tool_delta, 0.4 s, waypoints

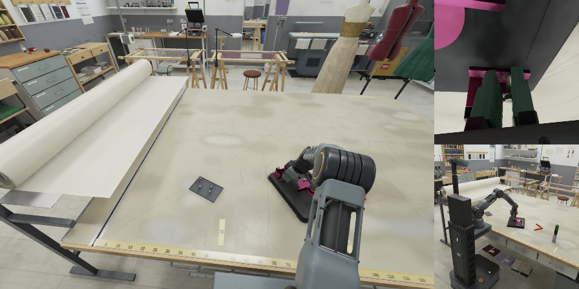R 352 681 555, -18 96 23, -77 1 -64, 13. Base. Camera 1502, 0 64 77, 100 0 0

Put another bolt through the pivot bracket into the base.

R501501502500500500494 B500500500
